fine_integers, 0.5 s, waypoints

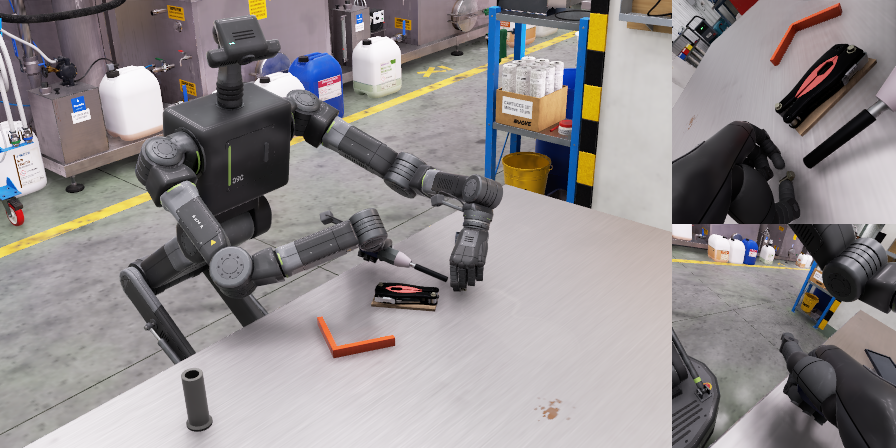R 399 77 11, -31 1 -95, -38 91 13, 0, tips 55 100 78, 21 41 78, 5 39 78, -11 37 77, -29 50 79. L 646 146 7, 0 0 -100, -33 94 0, 6, tips 18 -32 106, 18 -62 107, 7 -43 74, -10 -41 66, -21 -39 59. Base. Camera 1614 -1186 973, -64 63 -44, 72 70 -5
39948,7700,1142,5833,-27728,-1055,0,5453,9970,7785,2140,4100,7812,522,3878,7810,-1083,3747,7717,-2931,5042,7949,64590,14601,710,-5289,30962,34,579,1762,-3182,10608,1786,-6209,10748,667,-4313,7368,-976,-4057,6575,-2140,-3940,5921,0,0,0

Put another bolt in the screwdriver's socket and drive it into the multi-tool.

39968,7701,1267,5859,-27818,-1067,0,5509,9991,7779,2146,4207,7561,523,4052,7417,-1093,3802,7289,-2928,5026,7915,65020,14656,1331,-4060,31172,0,552,1775,-3174,10594,1770,-6157,10737,664,-4322,7390,-976,-4057,6588,-2122,-3932,5885,4,1,-1
